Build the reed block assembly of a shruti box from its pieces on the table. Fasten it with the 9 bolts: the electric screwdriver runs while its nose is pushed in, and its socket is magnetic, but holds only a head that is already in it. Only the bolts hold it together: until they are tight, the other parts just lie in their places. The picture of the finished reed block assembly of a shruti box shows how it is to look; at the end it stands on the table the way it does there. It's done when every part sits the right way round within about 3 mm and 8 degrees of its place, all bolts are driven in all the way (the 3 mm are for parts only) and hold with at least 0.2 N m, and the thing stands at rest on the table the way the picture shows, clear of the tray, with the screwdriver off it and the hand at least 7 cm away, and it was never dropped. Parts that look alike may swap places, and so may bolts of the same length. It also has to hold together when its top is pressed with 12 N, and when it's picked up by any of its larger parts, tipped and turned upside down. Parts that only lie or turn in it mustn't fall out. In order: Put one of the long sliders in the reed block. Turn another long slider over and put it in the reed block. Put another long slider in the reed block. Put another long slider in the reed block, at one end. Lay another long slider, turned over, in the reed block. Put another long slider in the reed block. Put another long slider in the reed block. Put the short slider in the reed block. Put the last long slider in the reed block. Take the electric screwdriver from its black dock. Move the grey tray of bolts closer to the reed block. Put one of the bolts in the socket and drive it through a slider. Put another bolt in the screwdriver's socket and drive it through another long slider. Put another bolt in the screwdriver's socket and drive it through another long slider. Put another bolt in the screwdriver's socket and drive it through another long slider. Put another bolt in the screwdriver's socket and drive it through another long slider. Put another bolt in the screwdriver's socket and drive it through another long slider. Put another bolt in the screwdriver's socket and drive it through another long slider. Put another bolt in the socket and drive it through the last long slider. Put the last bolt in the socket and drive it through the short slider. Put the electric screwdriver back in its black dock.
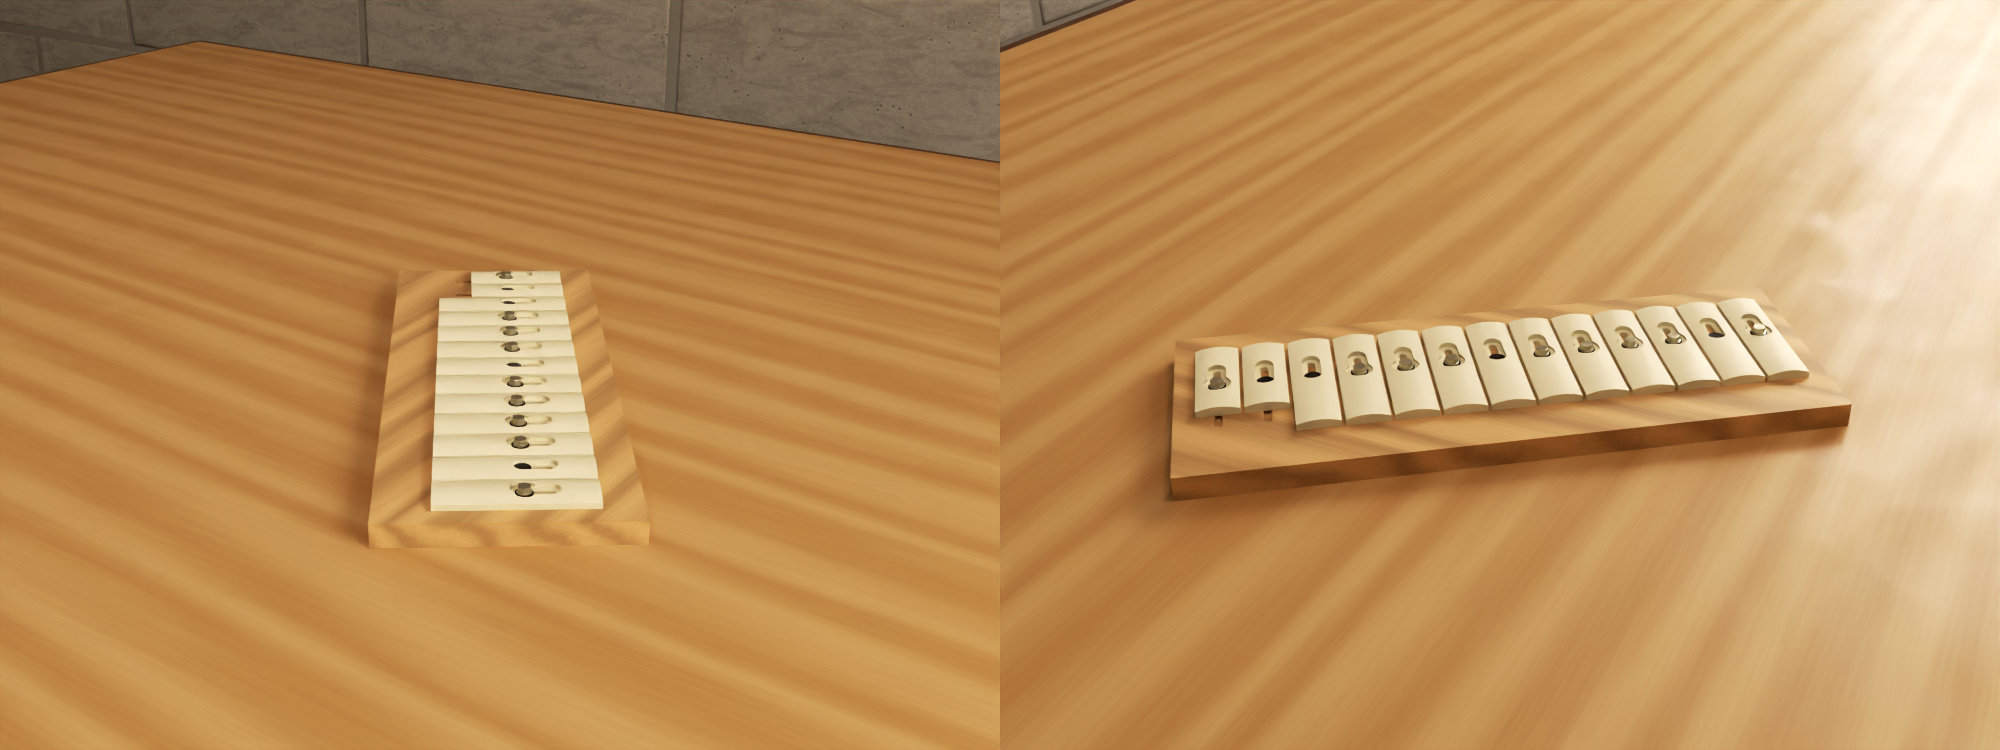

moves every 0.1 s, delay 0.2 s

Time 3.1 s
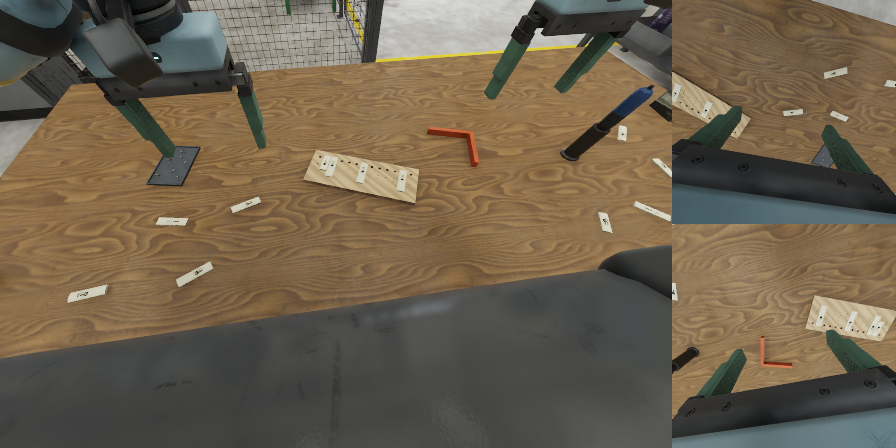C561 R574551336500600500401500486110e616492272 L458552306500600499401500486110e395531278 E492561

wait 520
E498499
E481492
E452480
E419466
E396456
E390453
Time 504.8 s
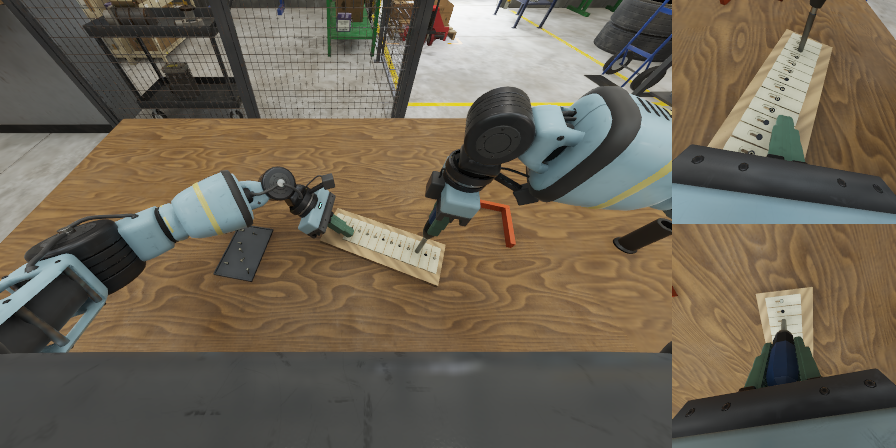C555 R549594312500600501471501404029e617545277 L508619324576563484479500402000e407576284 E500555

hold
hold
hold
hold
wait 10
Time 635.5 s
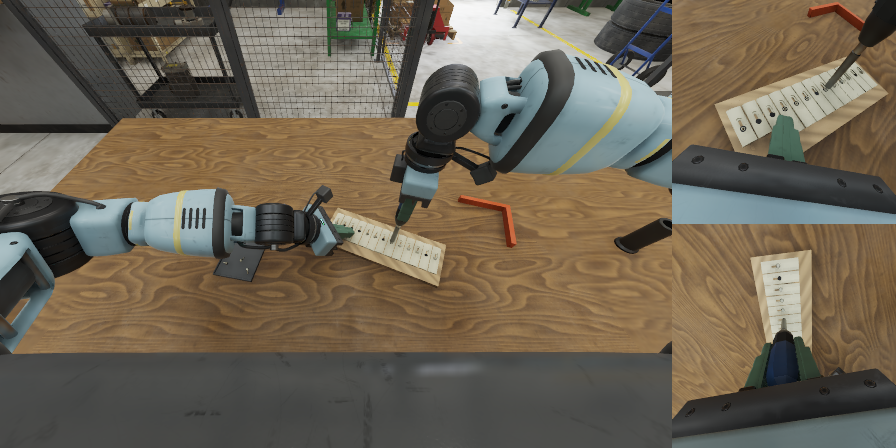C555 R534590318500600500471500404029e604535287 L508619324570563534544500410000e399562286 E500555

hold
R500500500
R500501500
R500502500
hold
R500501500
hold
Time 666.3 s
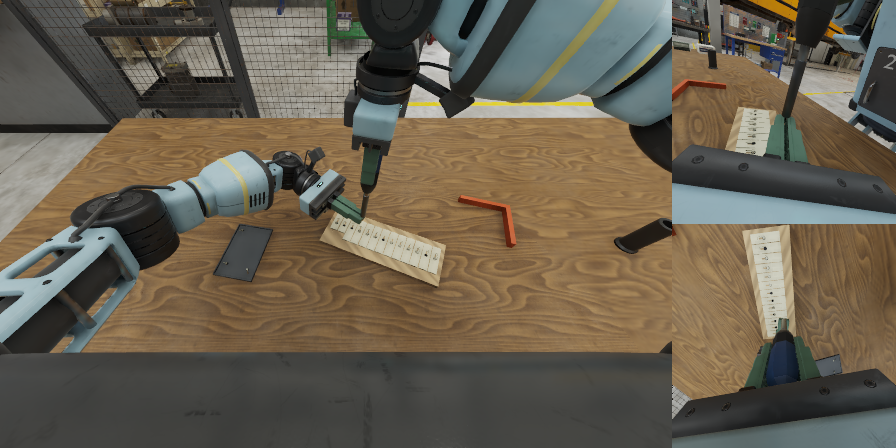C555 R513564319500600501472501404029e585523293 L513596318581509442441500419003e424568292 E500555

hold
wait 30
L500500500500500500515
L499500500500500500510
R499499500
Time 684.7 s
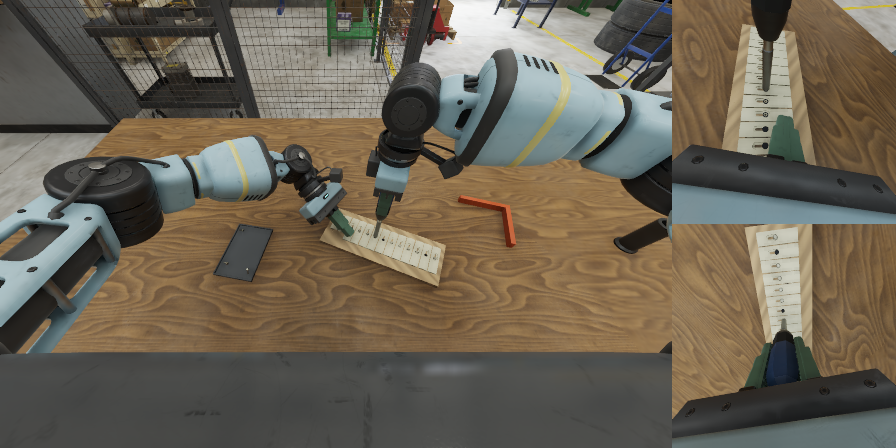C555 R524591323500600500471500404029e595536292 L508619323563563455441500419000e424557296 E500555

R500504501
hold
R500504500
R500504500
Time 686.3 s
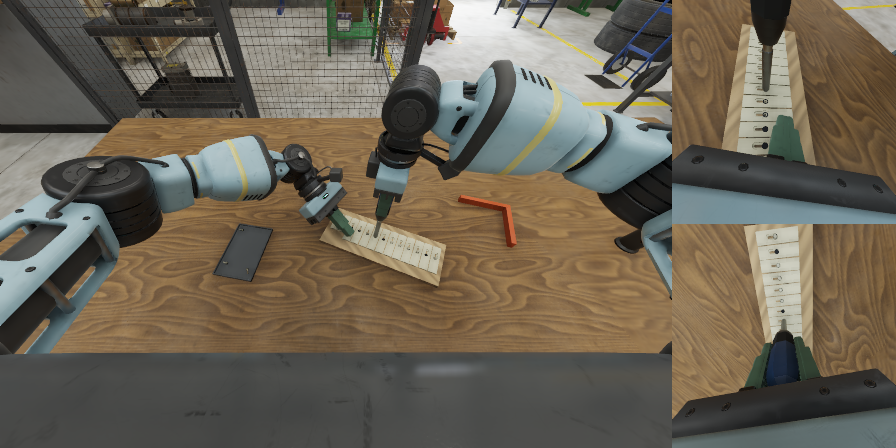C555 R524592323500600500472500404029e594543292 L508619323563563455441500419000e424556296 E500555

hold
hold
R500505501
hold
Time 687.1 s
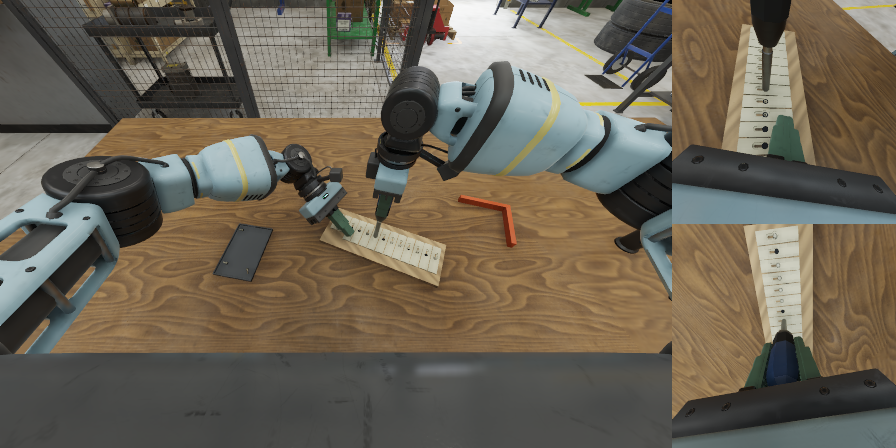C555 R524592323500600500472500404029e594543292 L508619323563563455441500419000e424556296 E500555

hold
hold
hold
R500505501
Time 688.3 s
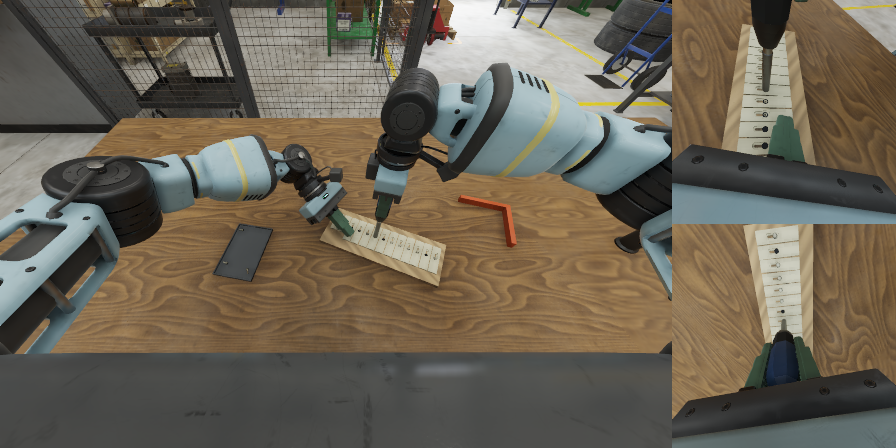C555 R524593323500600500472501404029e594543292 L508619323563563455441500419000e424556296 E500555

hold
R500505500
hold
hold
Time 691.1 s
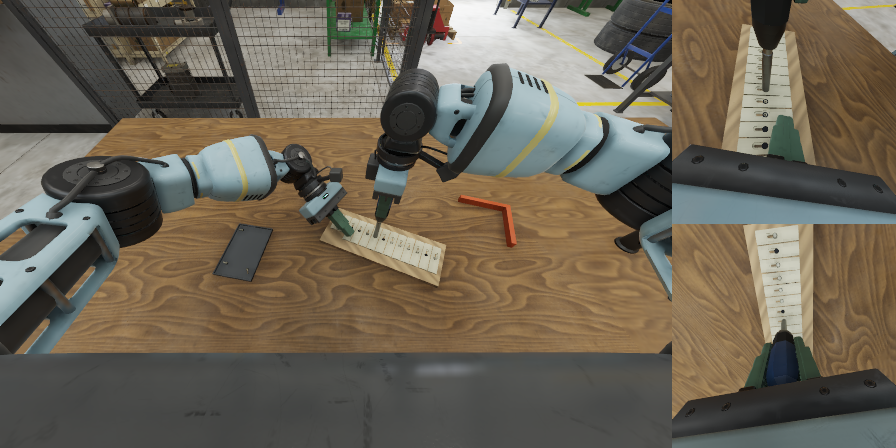C555 R524593323500600500472500404029e594544292 L508619323563563455441500419000e424556296 E500555

R499478499
R497469499
R495466500 L497496498500500501500
R492465500e491479503 L493485497500500502514
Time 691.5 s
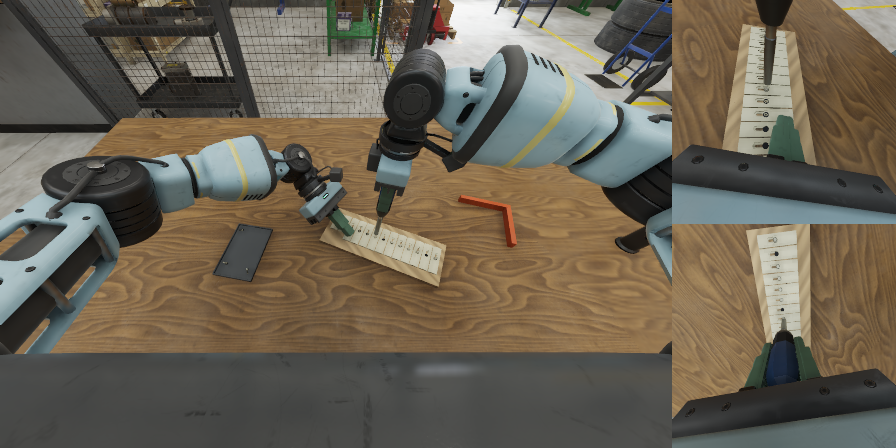C555 R524586322500600500472500404029e594541292 L508619323563563455441500419000e424556295 E500555

R489464498 L481480496500501505507
R487460496e488470502 L465485491499502510500
R485460495e487466500 L454489488500501514500e471470496
R483460494e484468499 L450488488501501515504
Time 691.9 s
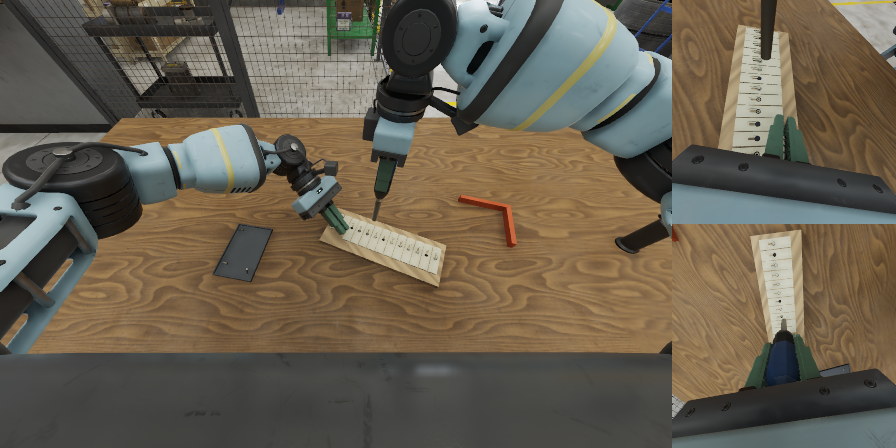C555 R519567321500600500471500404029e589528293 L499612320557568454440495420004e416548295 E500555

R484466495e485472499 L450487489503501515500e471466490
R488477497e488479498 L450492487504500515503
R494486498 L450496487506498516500
R497490499 L451495492509497515500
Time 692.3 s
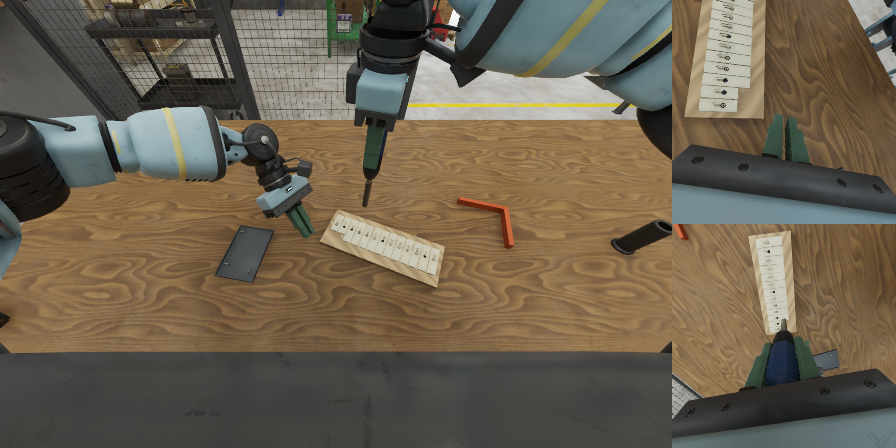C555 R513556320500600500471500404029e584520293 L480610316541580456442485420008e406538293 E500555

R500499500 L452503491510497515500e475475482
L452506492511496515503
L452507493512494514500e470490477
L450510490513493514500e463507472
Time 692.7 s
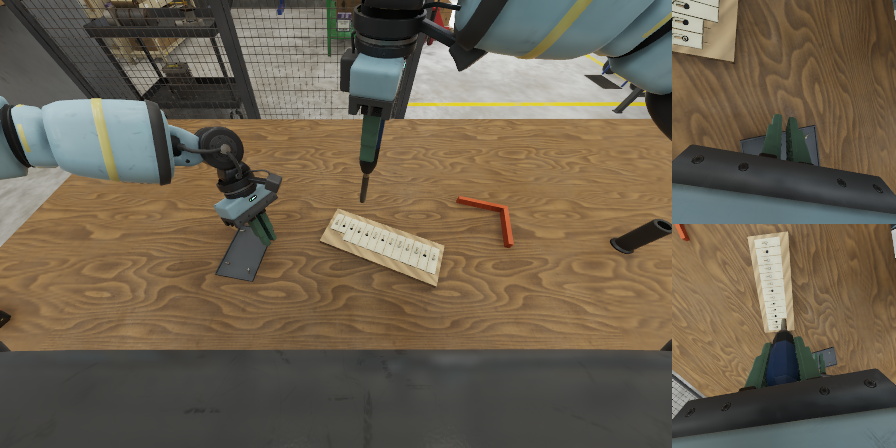C555 R512554320500600500471500404029e582518293 L458611312524592470450485415011e392529286 E500555

Re500498499 L452508491515492513500e462512469
L455508492516492512500e467512470
L467513494512494509500
L484521495505497504504
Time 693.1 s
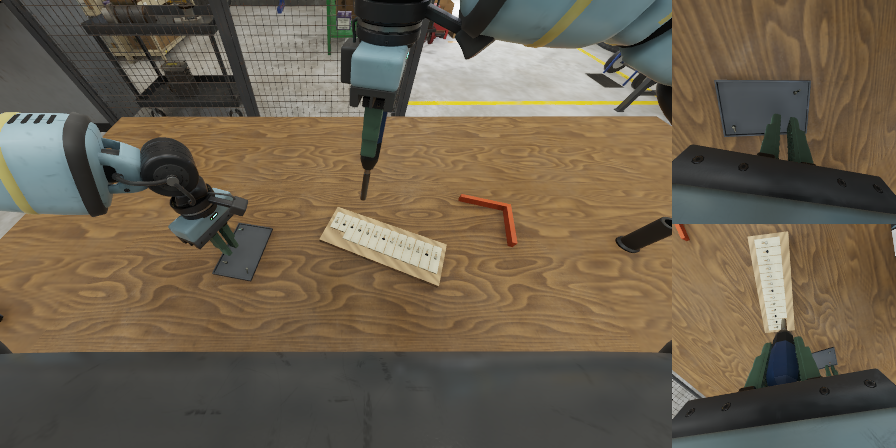C555 R512552320500600501471501404029e582517293 L437612308507599492462495407011e377527273 E500555

L495514499e497511498
hold
L500500500500500500497
hold
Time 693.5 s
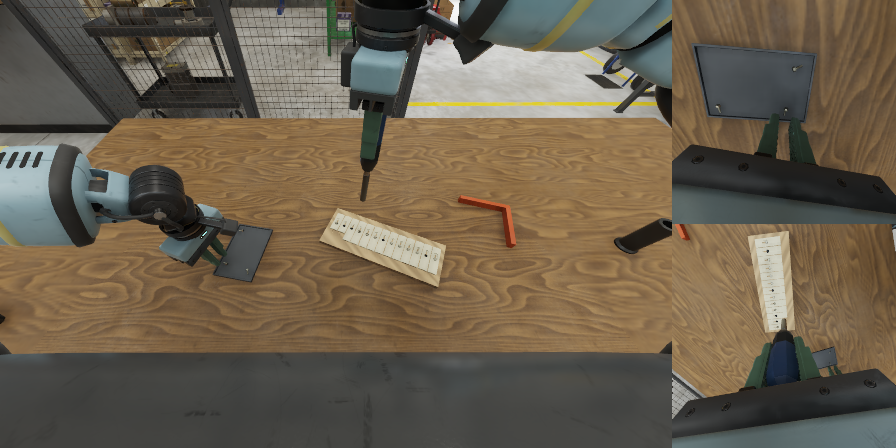C555 R512552319500600500471500404029e582516292 L430618305501600500466500406015e371531267 E500555

hold
hold
hold
hold
hold
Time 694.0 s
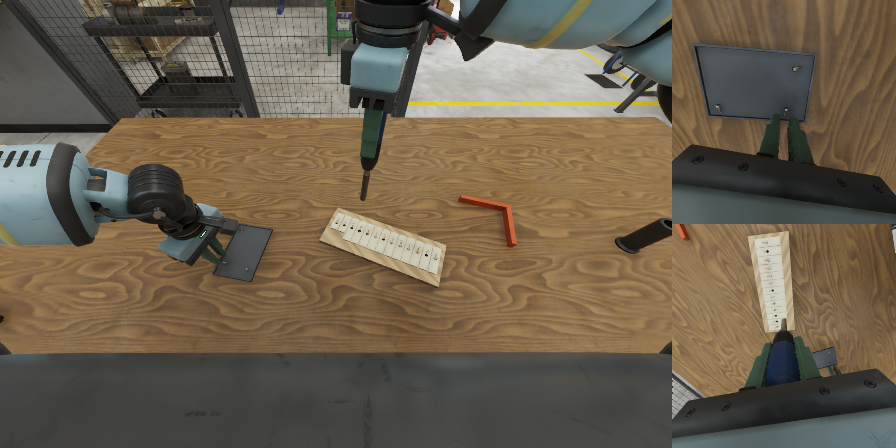C555 R512552319500600500471500404029e582515292 L430618306501600500466500406012e371531267 E500555

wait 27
L501503499500501500500
L505509498500502501500
L506513498500502501500
L504513498
L501509498
L500504499
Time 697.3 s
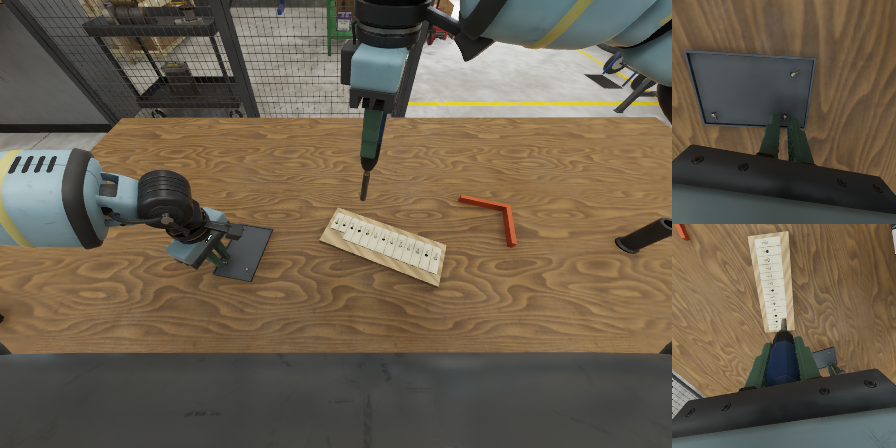C555 R512552319500600500471500404029e582516292 L432622305500600500464500407012e373532269 E500555

hold
hold
L500501500500500500497
hold
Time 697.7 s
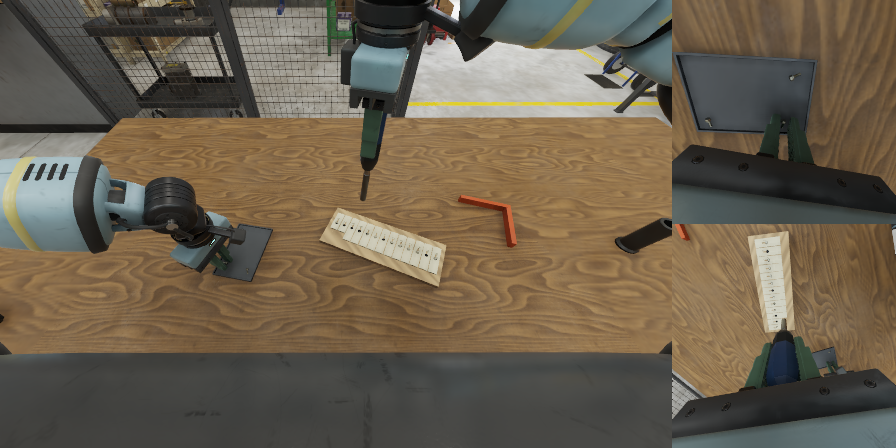C555 R512552319500600500471500404029e582516292 L432624305500600500464500407012e373533270 E500555

L500501500500500500497
hold
hold
hold
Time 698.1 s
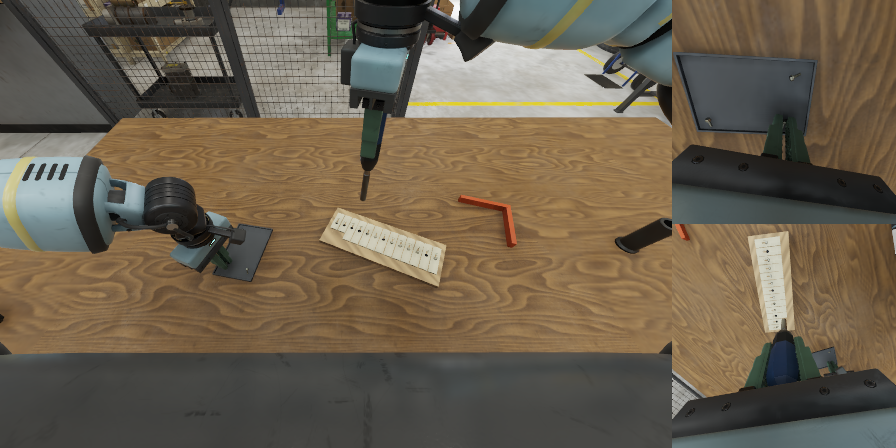C555 R512552319500600500471500404029e582516292 L432624305500600500464500407006e373534270 E500555

L501500499
L505499499
L508499499
L509500499
L508501499
hold
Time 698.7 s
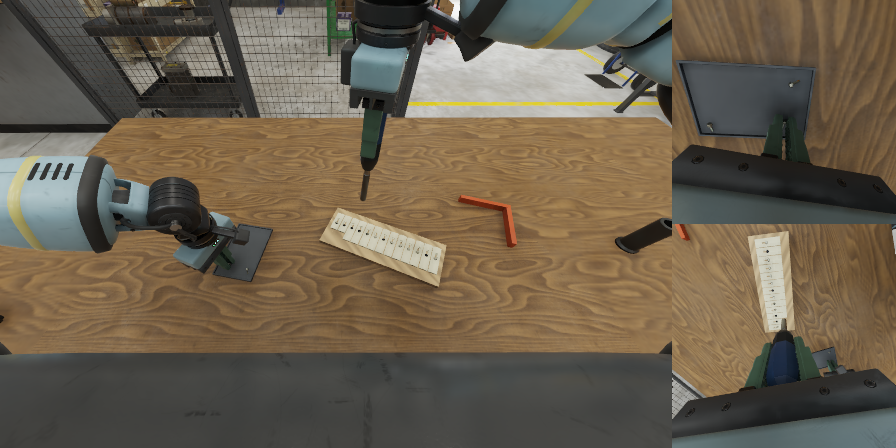C555 R512552319500600500471500404029e582516292 L435624304500600500464500407006e374533271 E500555

L501500499500500500506
hold
hold
hold
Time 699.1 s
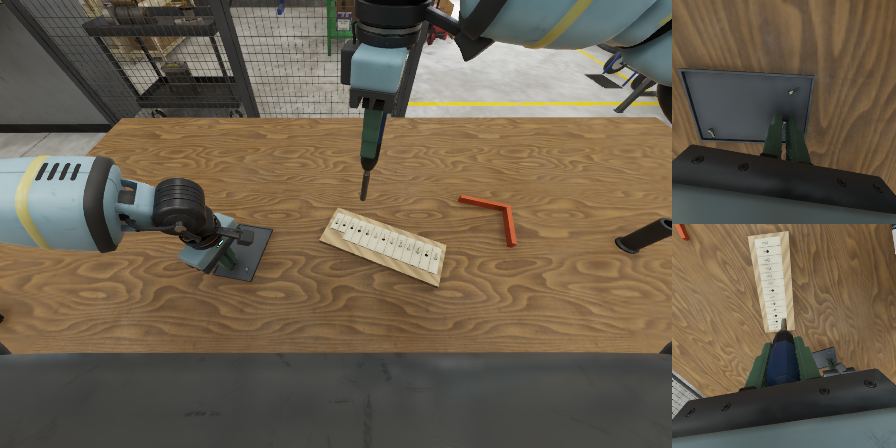C555 R512552319500600500471500404029e582516292 L436624304500600500464500407012e375534272 E500555

L499497501
L497491501
L495488501
L492489503
L492492503
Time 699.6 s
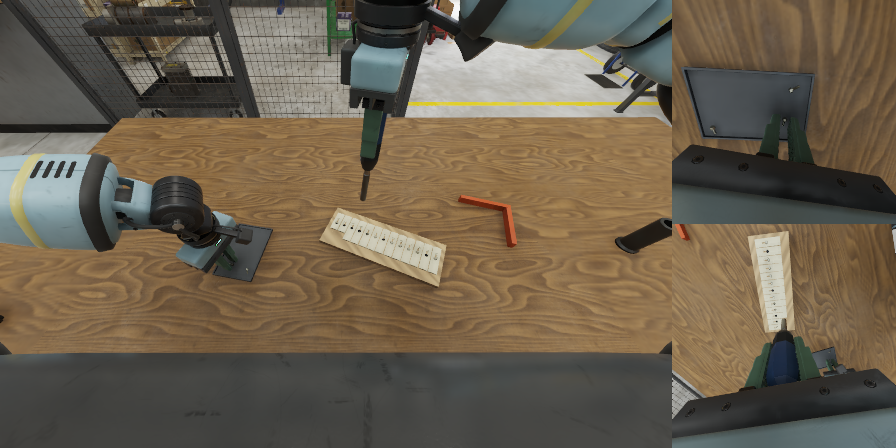C555 R512552319500600500471500404029e582516292 L435621304500600500464500407012e374532270 E500555

L496496502
hold
hold
hold
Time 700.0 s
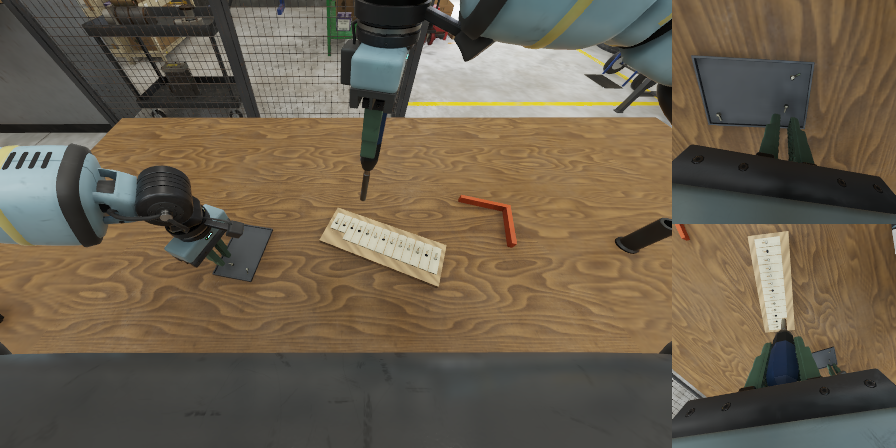C555 R512552319500600500471500404029e582516292 L433619305500600500464500407012e373532269 E500555

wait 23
L500501500500500500497
L501506499500501499506
L502511499
L501512500
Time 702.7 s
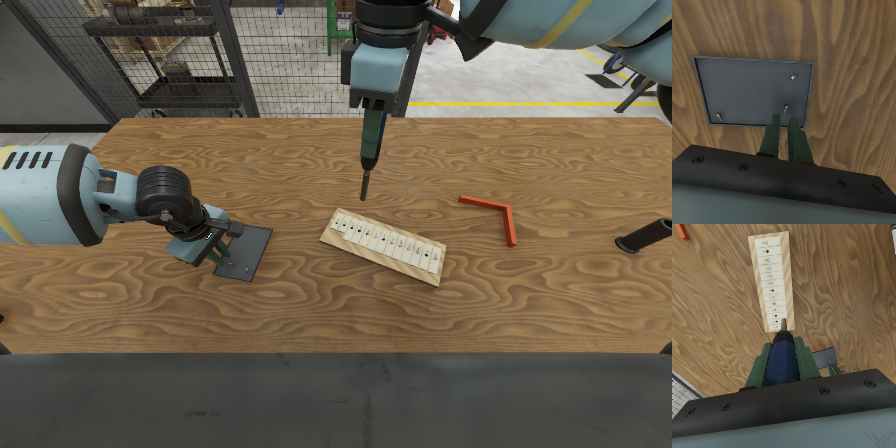C555 R512552319500600500471500404029e582516292 L433619305501600500464500407008e373532269 E500555

L500509500
L500505500
hold
hold
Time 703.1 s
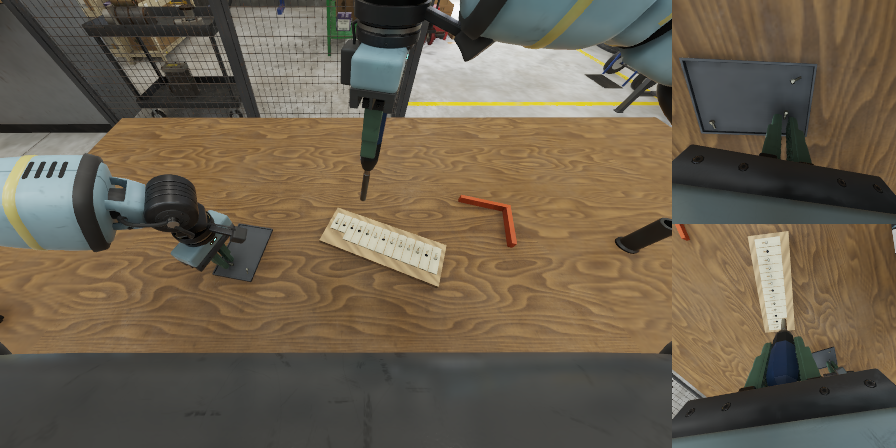C555 R512552319500600500471500404029e582516292 L433624305501600500464500407008e373534270 E500555

L500500500500500500503
L500500500500500500503
L500500500500500500496
hold
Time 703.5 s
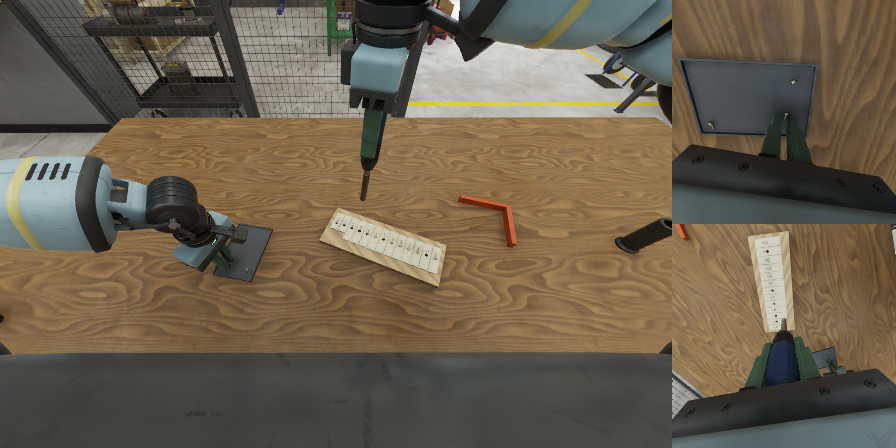C555 R512552319500600500471500404029e582516292 L433624305501600500464500407011e373534270 E500555

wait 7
L501500500
L502500500
L503500499e504496504
Re501497499 L503500499
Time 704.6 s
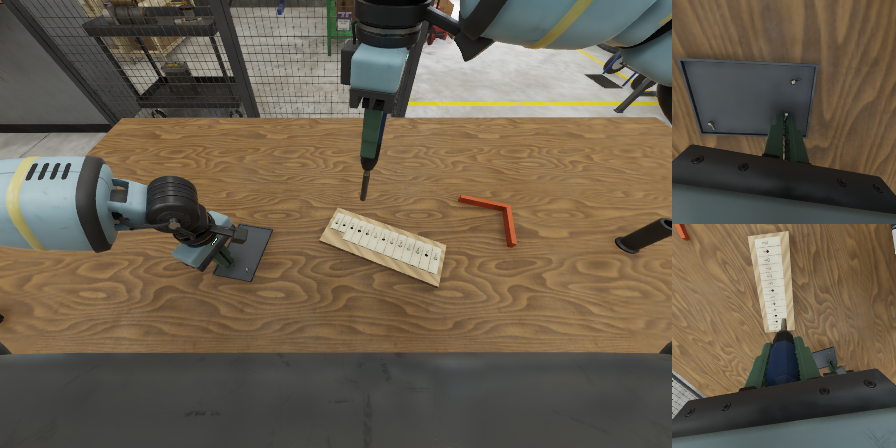C555 R512552319500600500471500404029e582516292 L434624305501600500464500407004e373534270 E500555

L502499498e501500501
Re501497499
L499501499499500500500e499503499
L500500501
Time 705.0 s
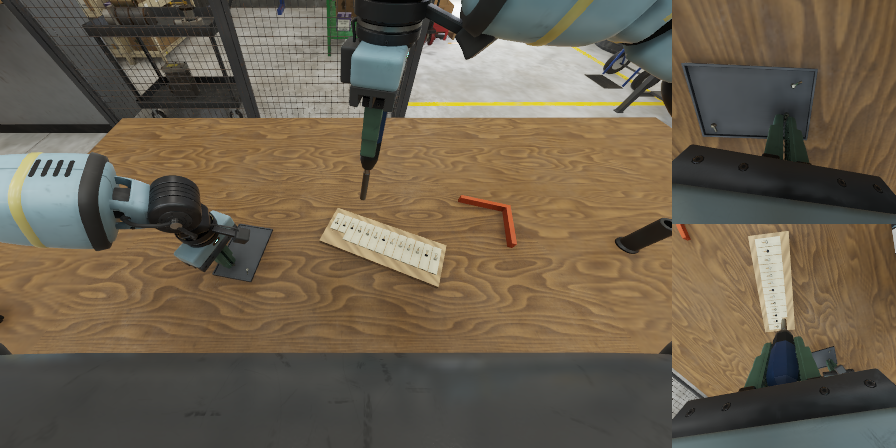C555 R512551319500600501471500404029e582515292 L435623305501600500464501407004e375532271 E500555

L499502499500500500497
L500500500
L500500500500500500500
hold
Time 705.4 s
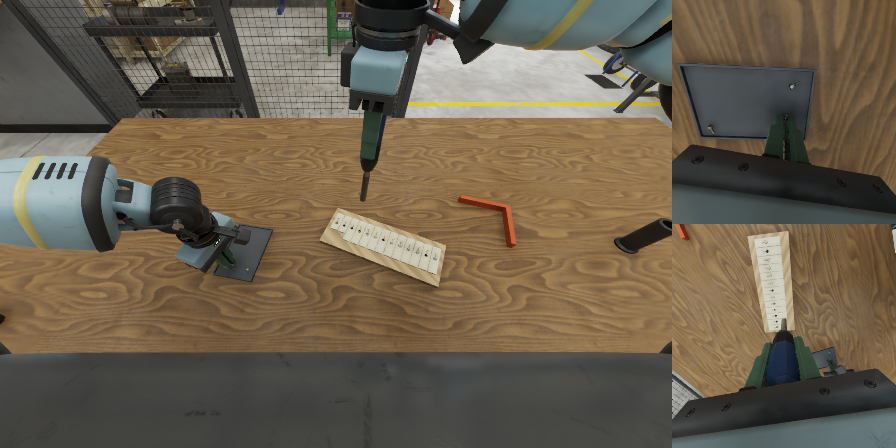C555 R512552319500600500471500404029e582515292 L435624305501600499463500407004e374534271 E500555

hold
hold
L500500500500500500509
hold
hold
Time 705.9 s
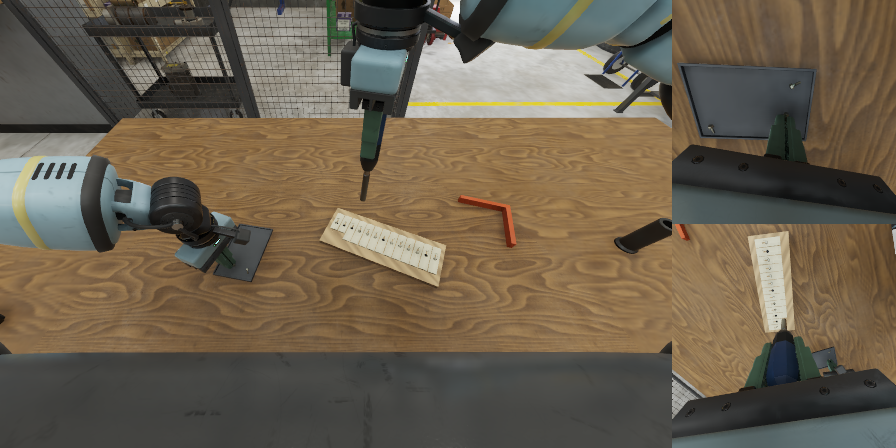C555 R512552319500600500471500404029e582515292 L435624305501600499463500407002e374534271 E500555

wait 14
L500497500
L502486501
L509476502499500496500
L525475504494500486500
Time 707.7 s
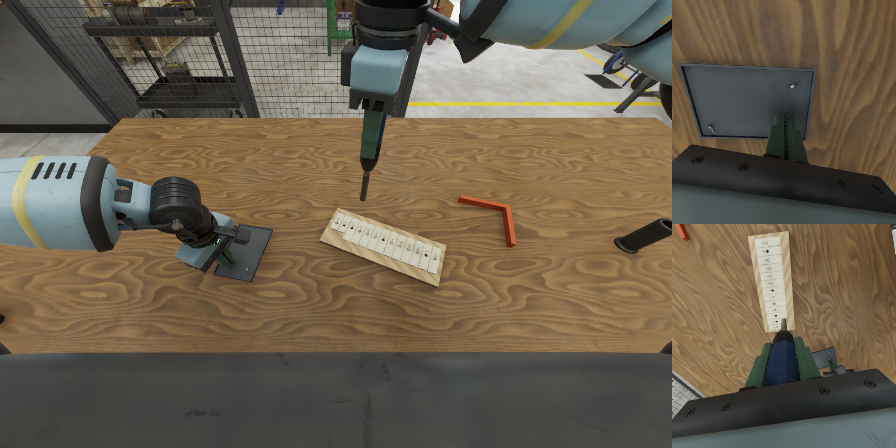C555 R512552319500600500471500404029e582515292 L435624305501600499463500407002e374534271 E500555

L539477507490501477500
L549478509489501473500
L553478510489501472500e510512512
L553480512489501472500
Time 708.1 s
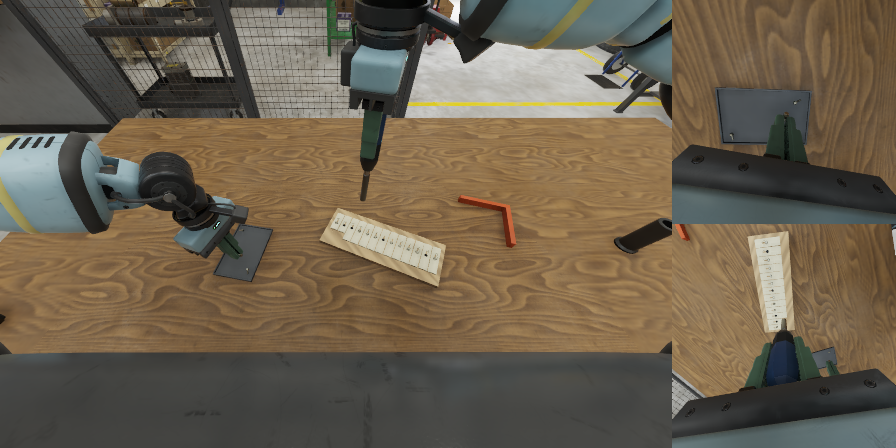C555 R512552319500600500471500404029e582515292 L447612307525596489463499407002e375534272 E500555

L554480512489501471500
L552482512489501471500
L550486512488500472500
L550490513488500472500e528537515
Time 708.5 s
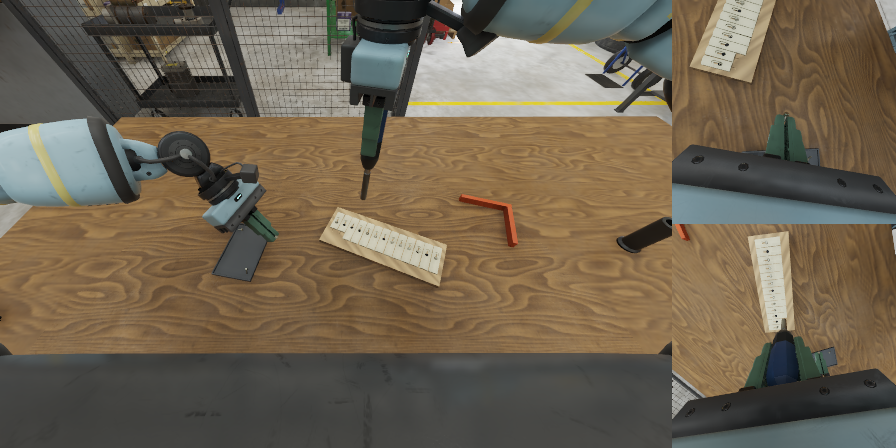C555 R512551319500600500471500404029e582514292 L468603311557578476461500408002e380539276 E500555

L551492513489501472500
L551494512489500473500
R500503500 L548496510489500475500
R499510500 L541496506491500479500
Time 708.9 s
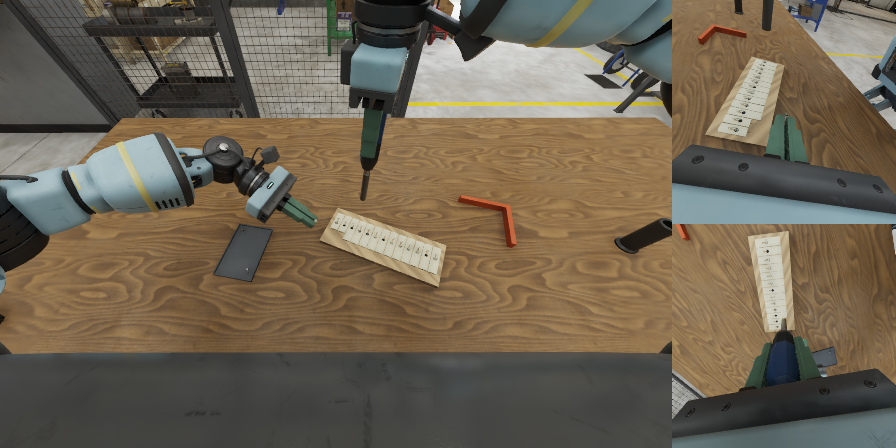C555 R512552319500600500471500404029e582515292 L493598318585538463460500409002e396562285 E500555

R499517500 L533497501494500486500
R499519500 L526498497497500494500
R499516499 L519499495
R500508499 L509501496500500500500
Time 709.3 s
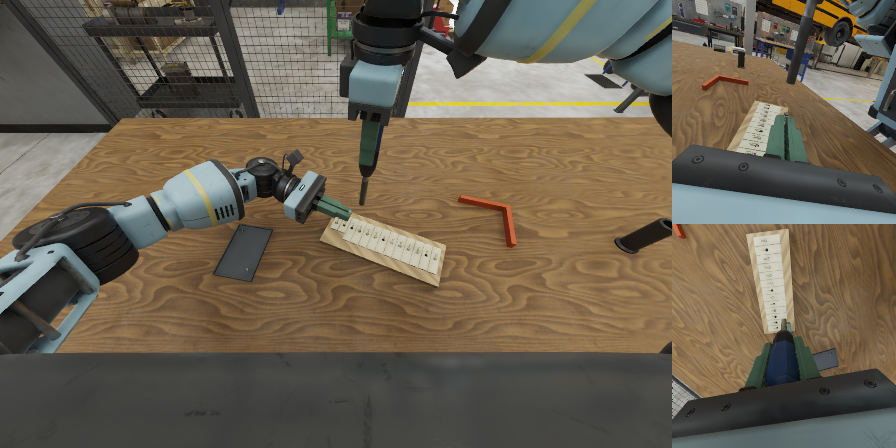C555 R512556319500600500471500404029e582518293 L508596320591510460460500409002e408572286 E500555

R500501500 L502501498
hold
hold
hold
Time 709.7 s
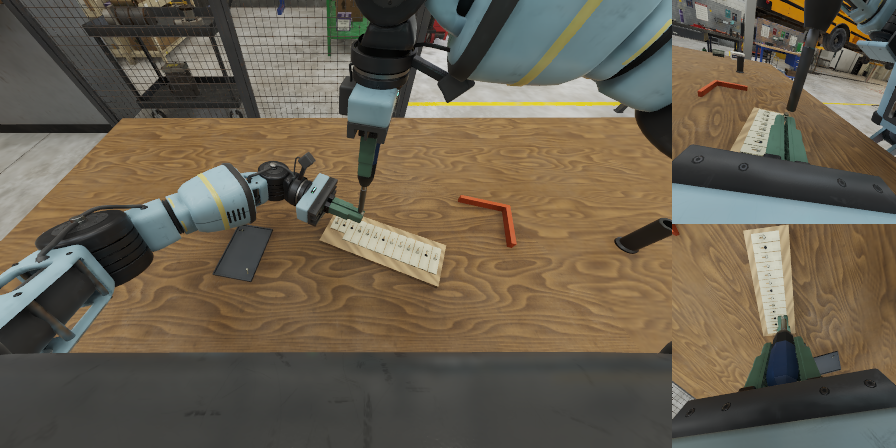C555 R511561319500600500471500404029e583520293 L513596319591509460459500409002e411573287 E500555

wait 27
R502501500
R505503499
R505505499
R503504500
R501503500
